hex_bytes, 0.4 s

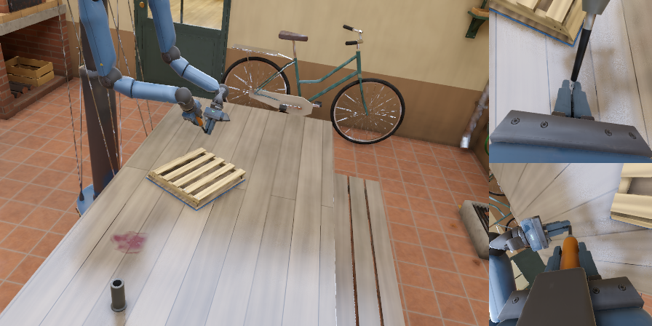R -125 882 1730, 27 77 58, -32 64 -70, 30. L -76 998 1832, -24 83 -51, -91 0 42, 7. Base. Camera 1065, 6 54 84, 99 -12 0

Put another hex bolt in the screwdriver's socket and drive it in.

80F8087578007FE7DAFDB64A8486A688C70BA15E85800800800
